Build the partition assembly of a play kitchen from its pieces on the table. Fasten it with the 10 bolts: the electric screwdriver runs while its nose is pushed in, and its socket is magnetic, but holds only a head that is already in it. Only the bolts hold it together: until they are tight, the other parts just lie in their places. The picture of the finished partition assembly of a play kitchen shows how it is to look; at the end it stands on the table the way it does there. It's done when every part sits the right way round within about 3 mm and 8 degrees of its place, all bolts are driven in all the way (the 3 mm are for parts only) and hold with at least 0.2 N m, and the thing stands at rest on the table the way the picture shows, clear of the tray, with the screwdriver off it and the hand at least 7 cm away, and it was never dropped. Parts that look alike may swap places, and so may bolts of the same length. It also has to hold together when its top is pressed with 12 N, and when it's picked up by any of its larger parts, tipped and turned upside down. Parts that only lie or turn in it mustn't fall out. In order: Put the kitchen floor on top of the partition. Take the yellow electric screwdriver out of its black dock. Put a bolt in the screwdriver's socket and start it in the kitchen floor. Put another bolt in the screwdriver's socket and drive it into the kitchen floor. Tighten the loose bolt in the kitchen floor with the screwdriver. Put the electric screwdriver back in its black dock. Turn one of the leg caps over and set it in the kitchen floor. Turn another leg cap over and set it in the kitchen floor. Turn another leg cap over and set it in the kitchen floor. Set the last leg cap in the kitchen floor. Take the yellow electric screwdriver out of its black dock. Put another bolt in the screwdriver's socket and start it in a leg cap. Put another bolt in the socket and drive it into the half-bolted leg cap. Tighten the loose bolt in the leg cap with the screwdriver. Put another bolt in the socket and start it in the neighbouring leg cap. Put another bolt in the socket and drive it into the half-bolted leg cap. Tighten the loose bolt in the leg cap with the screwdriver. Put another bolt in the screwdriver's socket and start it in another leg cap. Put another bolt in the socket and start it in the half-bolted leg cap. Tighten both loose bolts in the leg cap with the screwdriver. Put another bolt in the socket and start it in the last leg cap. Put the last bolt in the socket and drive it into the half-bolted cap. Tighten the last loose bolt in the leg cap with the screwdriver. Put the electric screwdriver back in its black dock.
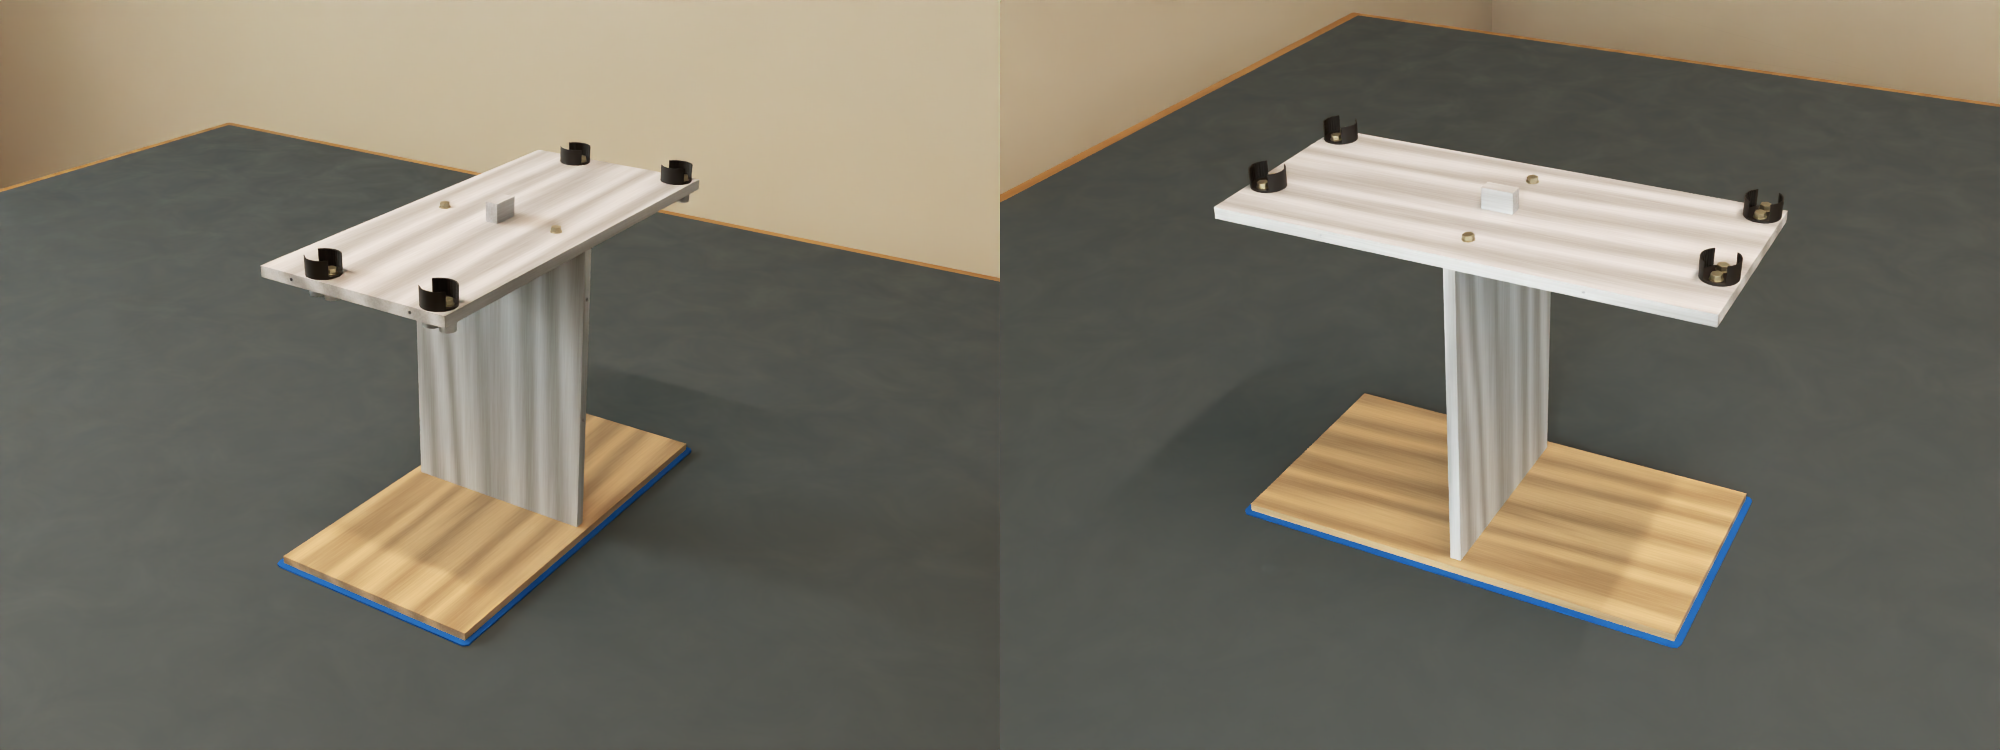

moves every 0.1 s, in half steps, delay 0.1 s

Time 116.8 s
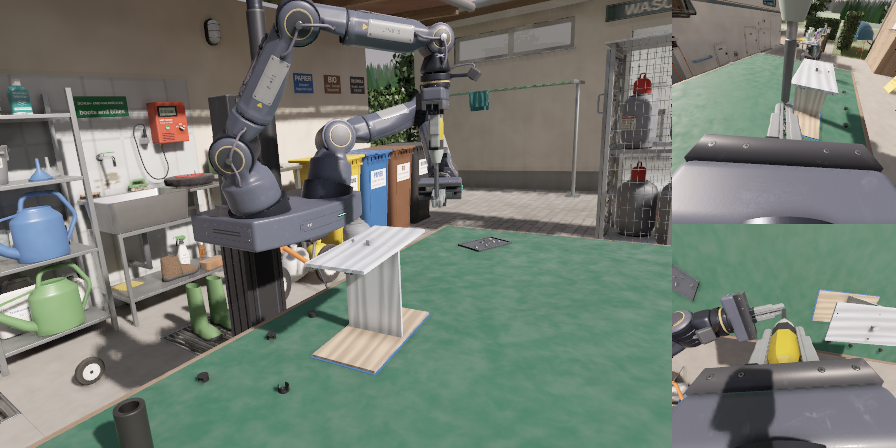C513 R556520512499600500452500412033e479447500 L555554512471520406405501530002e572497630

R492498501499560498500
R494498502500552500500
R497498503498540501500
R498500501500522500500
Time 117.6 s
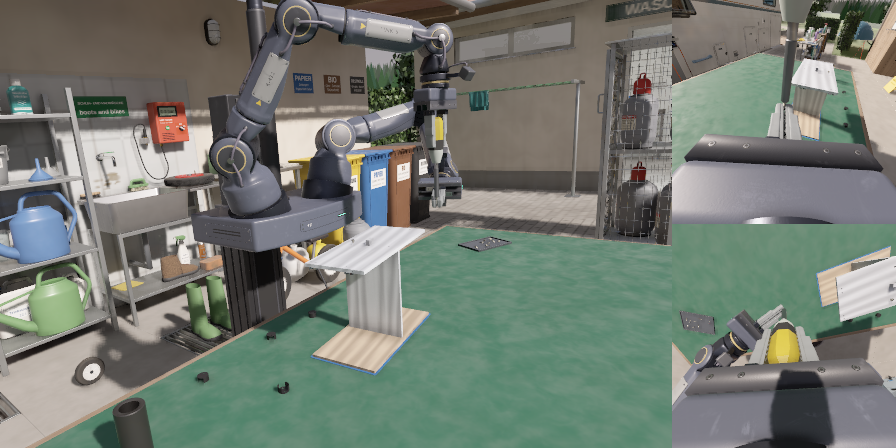C513 R555520512500600500437500422033e479446502 L555555512471520406405501530002e572497630

R497500499500420500500
R496500500500446500500
R496500500500494500500
R496500500500508500500
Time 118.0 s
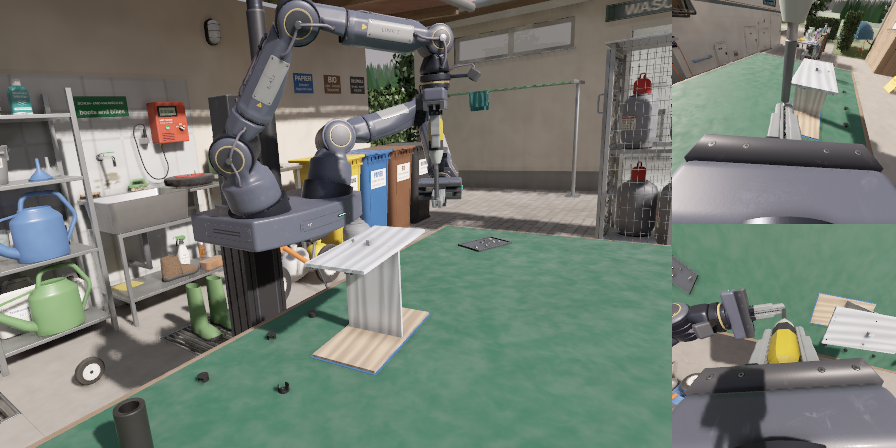C513 R555520512500600500468500405033e479447500 L555555512471520407405501530001e572497630

R496500502500476500500
R496500502500440500500
R496500500500426500500
R496500500500428500500
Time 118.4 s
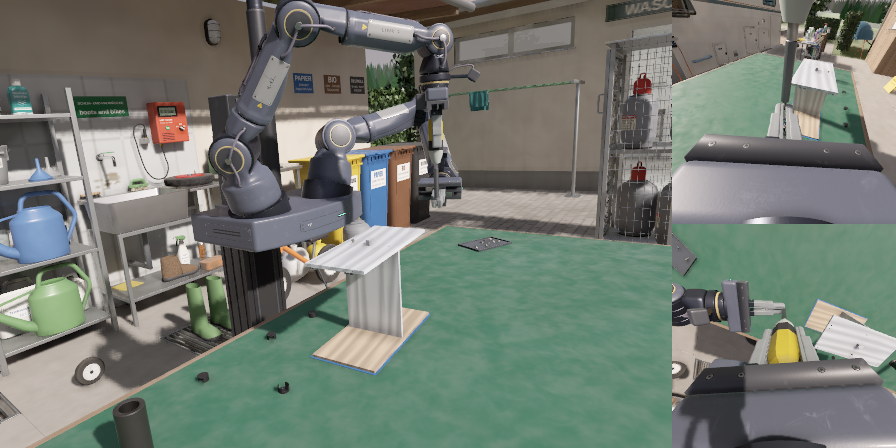C513 R555520512500600500500500400033e479448498 L555555512471520407405501530001e572497630

R496500500500434500500
R496500500500460500500
R496500500500502500500
R496500502500532500500
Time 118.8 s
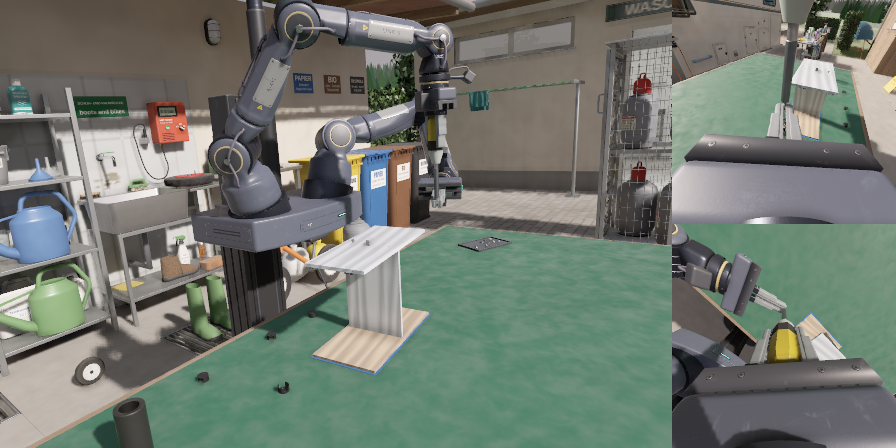C513 R555521512500600500527500404033e479449496 L555555512470520407405501530002e572497630

R498500501500536500500
R498498501500526500500
R497498499500514500500
hold
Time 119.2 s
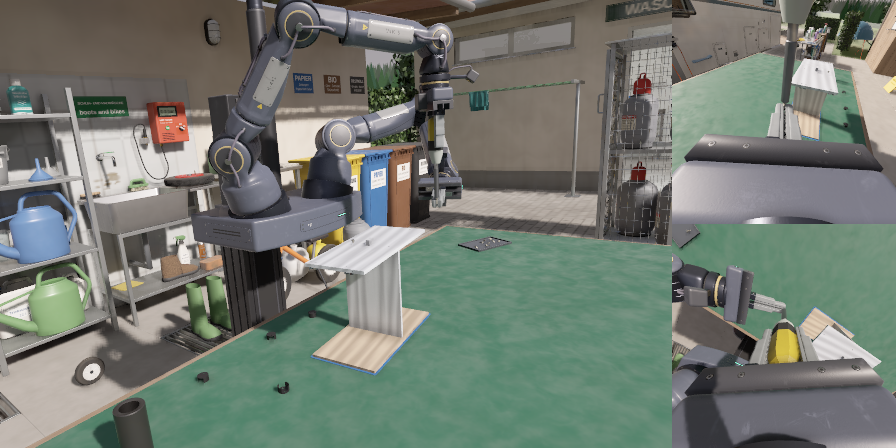C513 R556520512500600500508500400033e479448498 L555554512470520407405501530001e572497630

hold
hold
hold
hold
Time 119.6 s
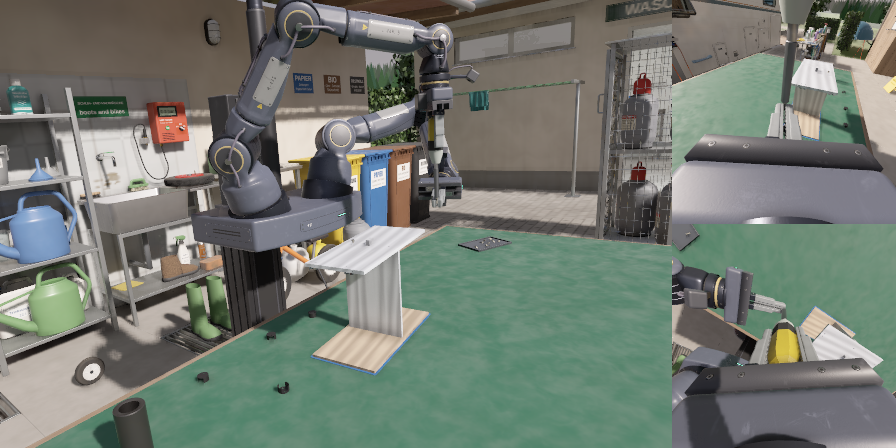C513 R555520512500600500507500400033e479448497 L555554512470520407405501530002e572497630

hold
R496500500500502500500
R496498502500518500500
R498496501500536500500
R500496500500552500500
R499498498502562499500
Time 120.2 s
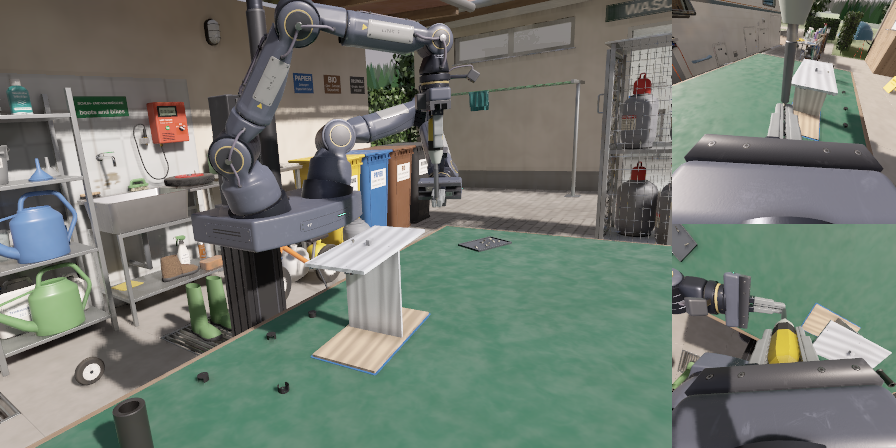C513 R556520512499600499490499401033e480448499 L555554512470519406405501530002e572497630

R497498497501566497500
R494496496499564498500
R493496499499562498500
R494496500500560500500
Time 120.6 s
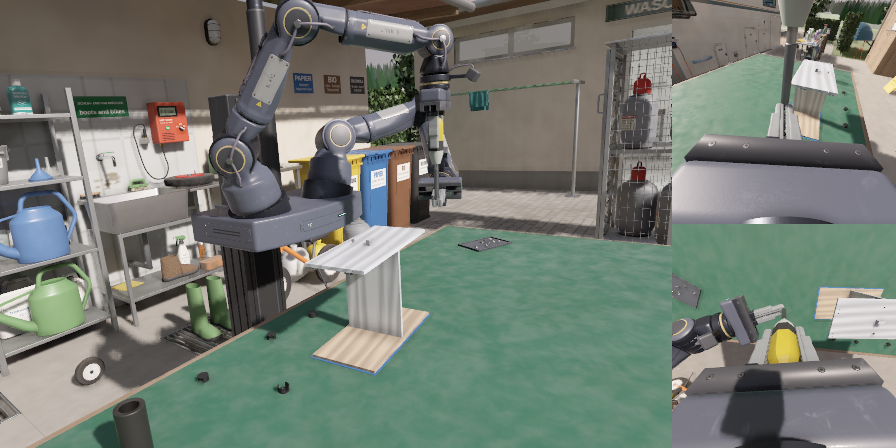C513 R555521512500600500446500416033e479446502 L555554512470519406405501530002e572497630

R497496503498548501500
R499496503498532501500
R498496501500508500500
R497498497502484499500
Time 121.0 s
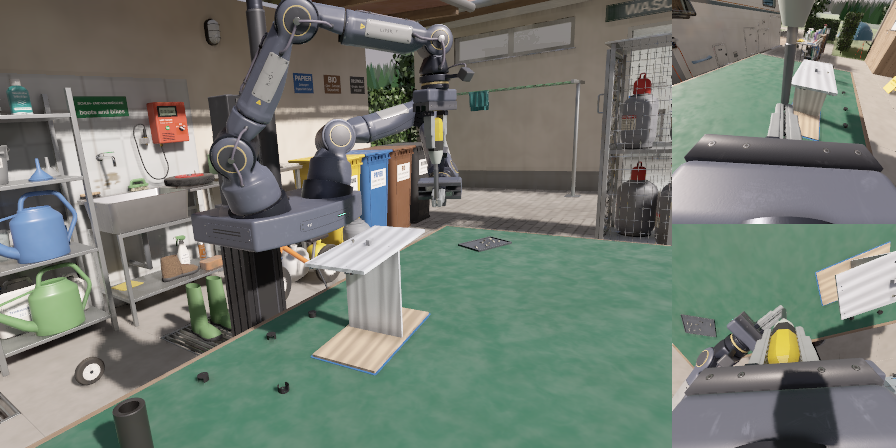C513 R555521512500600499423499436033e479446504 L555554512470519406405501530001e572497630

R497498497502454499500
R497498499500428500500
R498496501500420500500e505510474
R496496502500428500500
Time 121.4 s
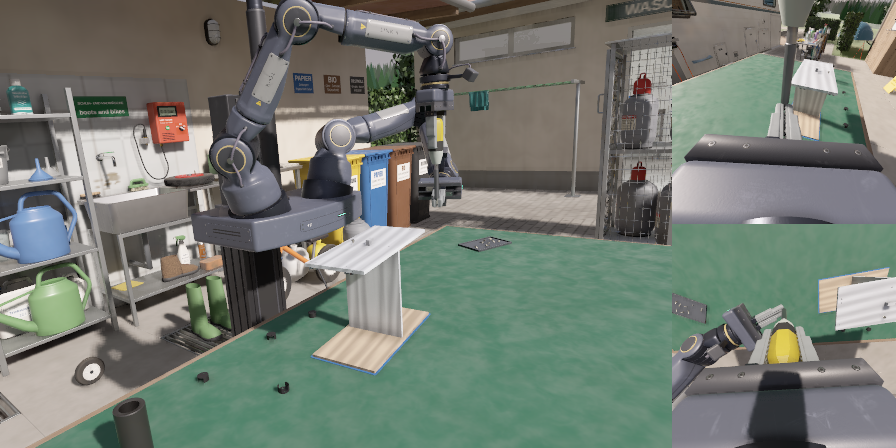C513 R555521512500600500452499412033e479447501 L555554512471519406405501530002e572497630

R496498500500468500500
R496498500500510500500
R498498501500496500500
R498498501500456500500
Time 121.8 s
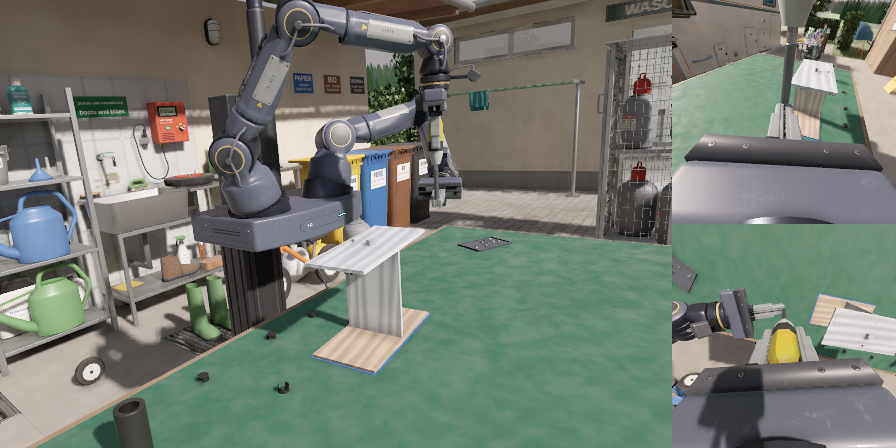C513 R555521512500600500469500405033e479447499 L555554512470519406405501530001e572497630

R496498502500432500500
R496496500502424499500
R496496500502430499500
R496496502502444499500
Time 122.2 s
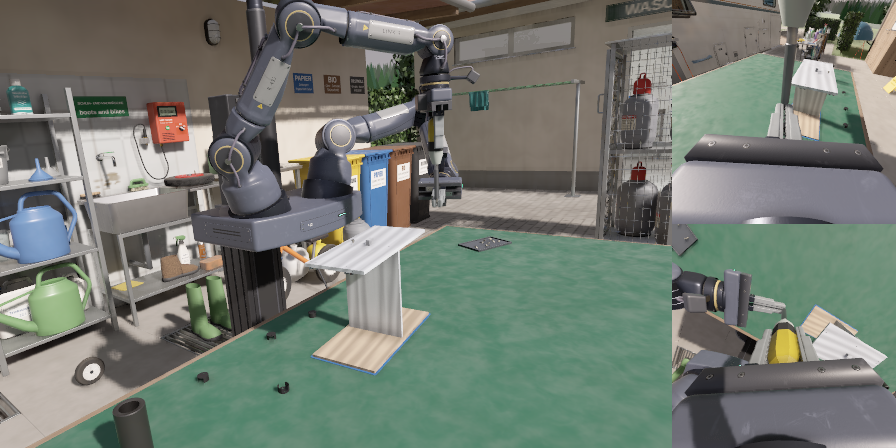C513 R555521512500600500517500401033e480449496 L555554512470519406405501530001e572497630

R496498502500480500500
R497498499500520500500
R497498499500536500500
R496498500500534500500
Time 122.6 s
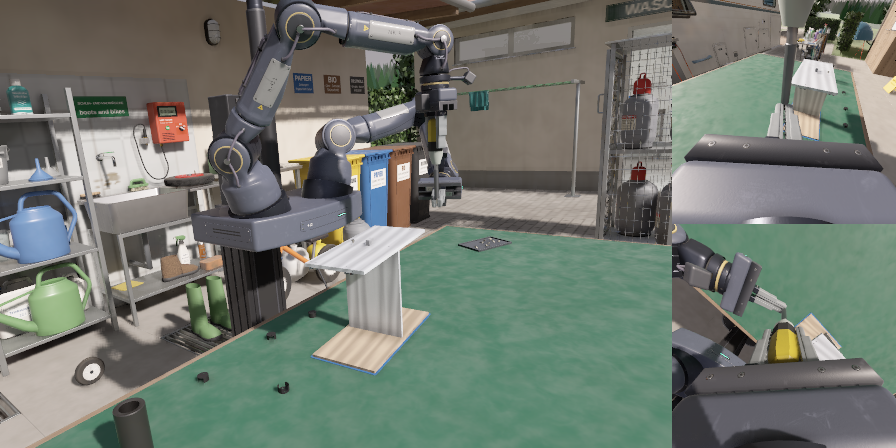C513 R556521512500600500523500403033e480449496 L555554512470520406405501530002e572497630

R496496500500520500500
hold
hold
hold
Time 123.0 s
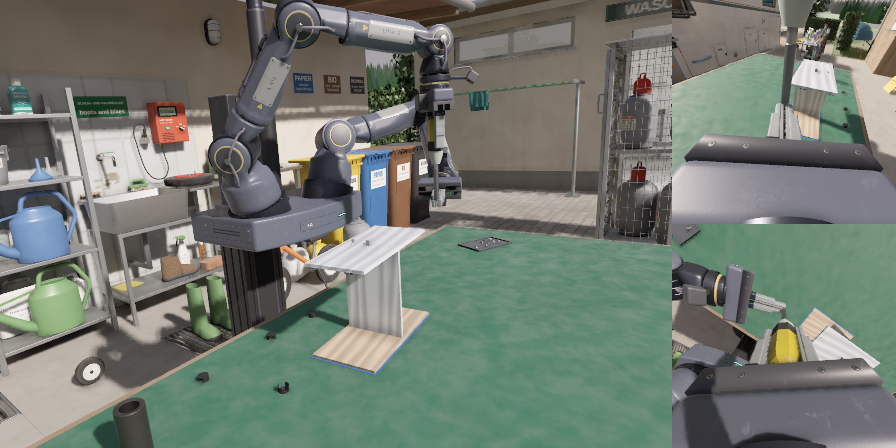C513 R556521512500600500511500401033e480448497 L555554512470519406405501530001e572497630

hold
hold
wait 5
R496494502
hold
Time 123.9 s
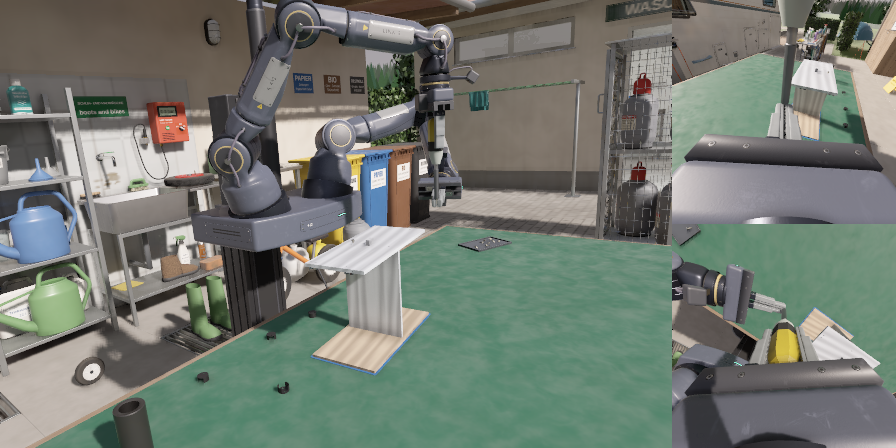C513 R555521512500600500511500401033e480448497 L555554512470519406405501530001e572497630

hold
hold
hold
hold
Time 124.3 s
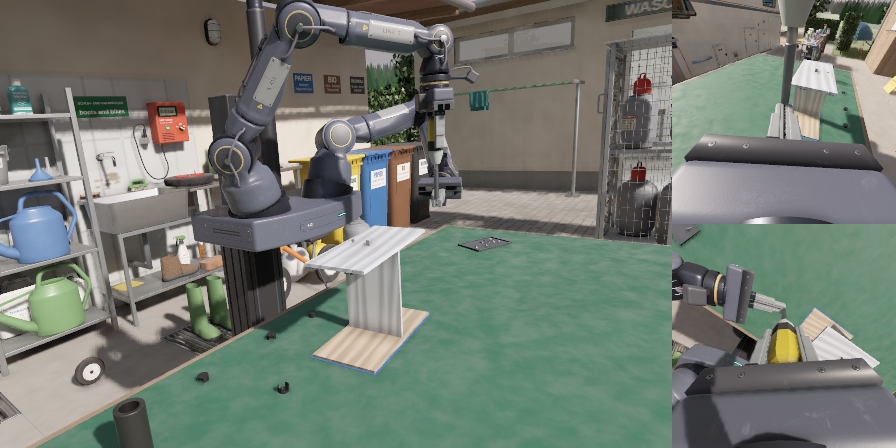C513 R556521512500600500511500401033e480448497 L555554512470519406405501530001e572497630

hold
hold
hold
hold
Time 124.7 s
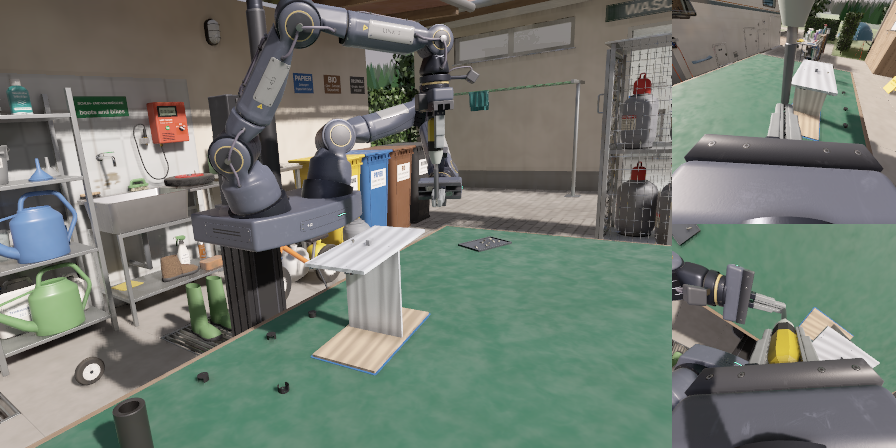C513 R556521512500600500511500401033e480448497 L555554512470519406405501530001e572497630

hold
hold
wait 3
L497500499500500500530
hold
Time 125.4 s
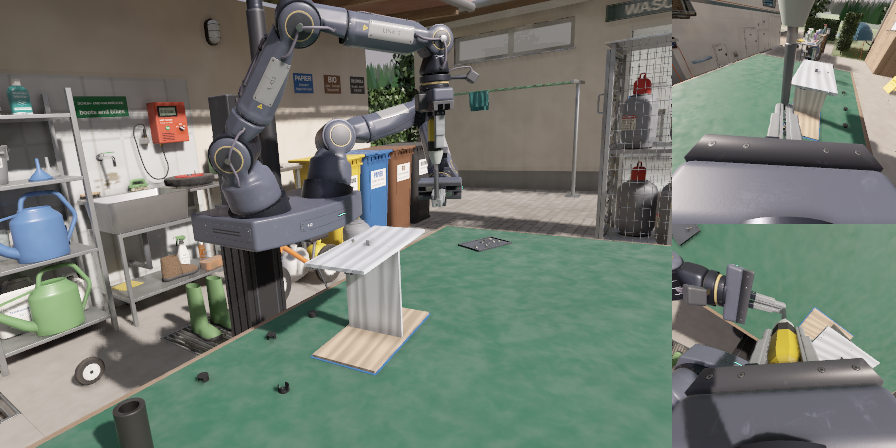C513 R556521512500600500511500401033e480448497 L555554512470519406405501530002e572497630

hold
hold
hold
hold
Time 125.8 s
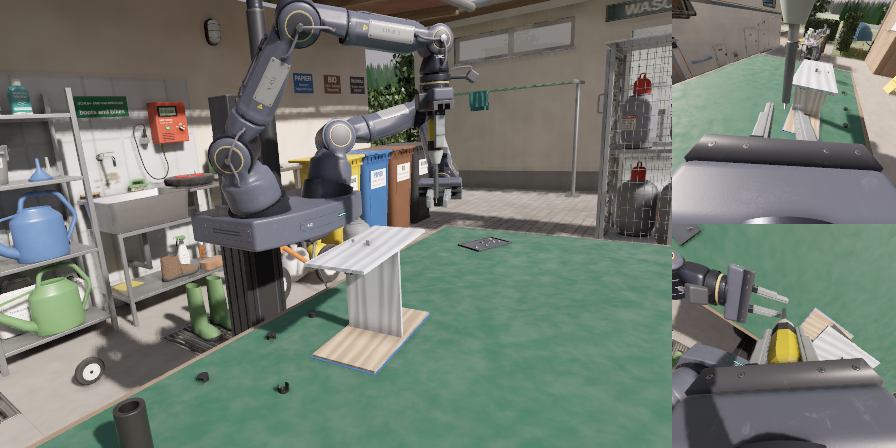C513 R555521513500600500511500401033e480448497 L555554512470519406405500530032e572498630

R497496499 L496498502
R497484499 L499500509
R495472498 L504504520
R488460487499502498500 L509510537
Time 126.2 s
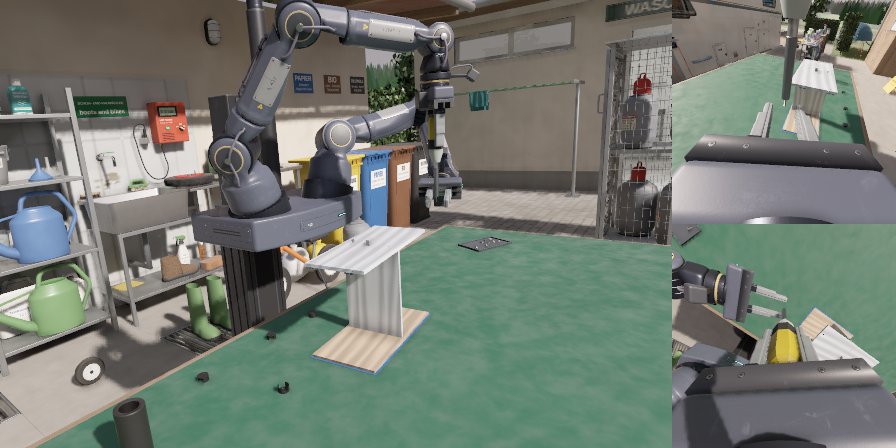C513 R555518512499600500511500401033e479448497 L556555514470519406405501530032e572497631

R477458470499506498500 L512514551
R462460444500516500500 L514514557
R448470424500524500500 L514514555e484492530
R441480414500528500500 L511510543
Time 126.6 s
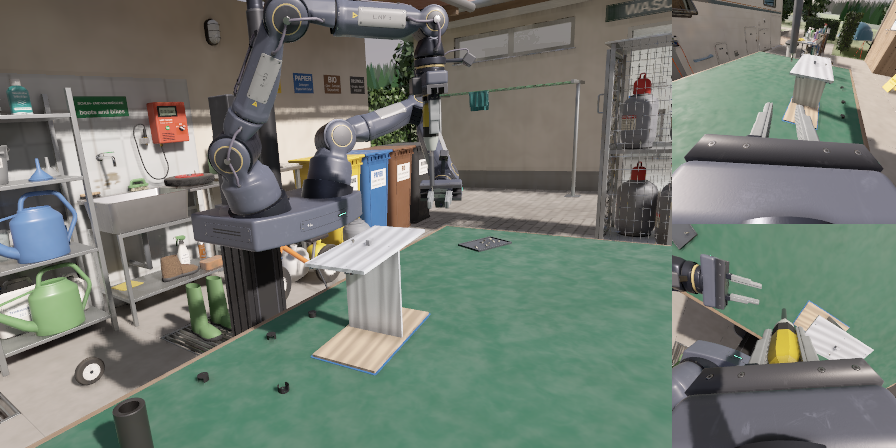C513 R549511502500600500501500400033e471444494 L559558526471519406405501530032e568494637

R441490412500530500500 L506508532
R442496409500532500500 L502504516
R439500408500534500500
R435502410500532500500
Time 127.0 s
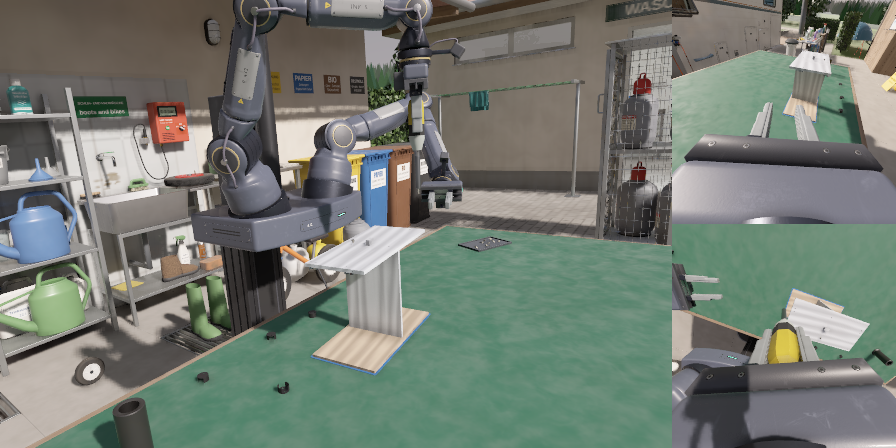C513 R537510483500600500478500402033e459441489 L561560530470519406405501530032e567494640

R432506413500532500500
R435512414500532500500 L497498499
R437518413498532501500
R443524417498528501500
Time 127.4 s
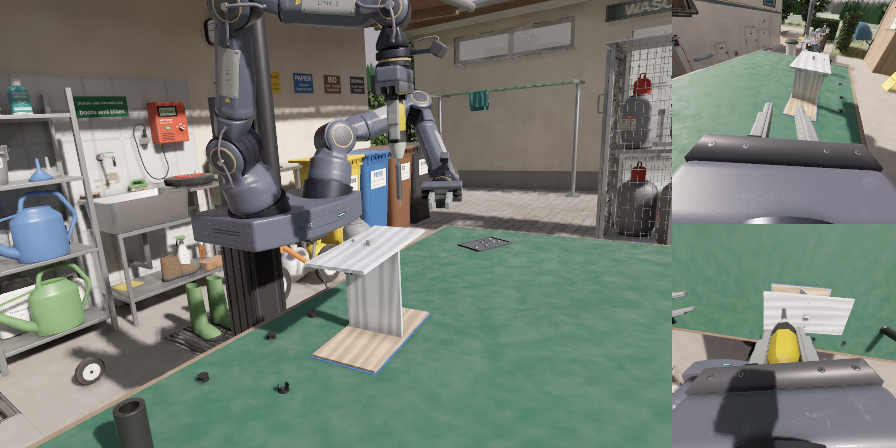C513 R524513464500600500456500410033e449440486 L561559530470519406405501530032e567494640

R452530431500520500500
R469536454500512500500
R481540475500506500500
R493534492
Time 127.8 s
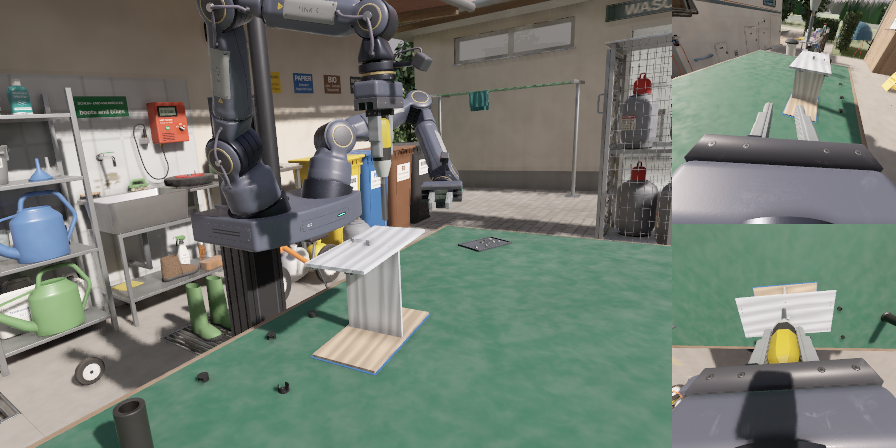C513 R517521454500600500446500416033e447441483 L561559530470519406405501530032e567494639

R497524499
R498512501
hold
hold
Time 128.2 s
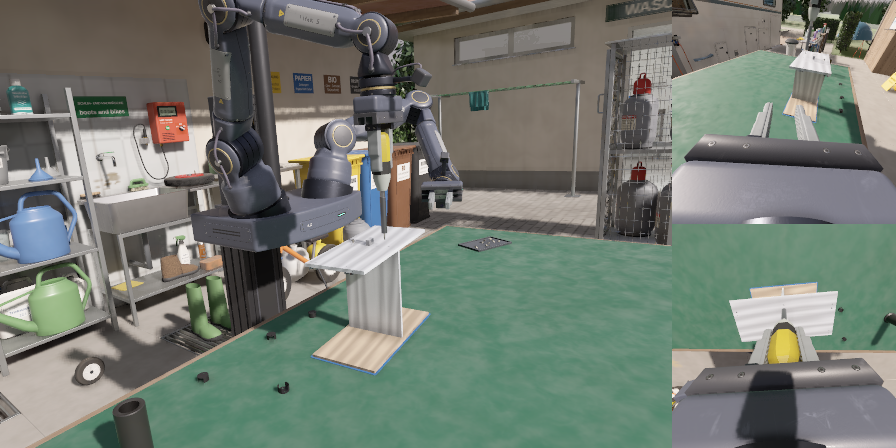C513 R517525453500600500446500416033e448441482 L561559530470519406405501530032e567494639

hold
hold
hold
hold
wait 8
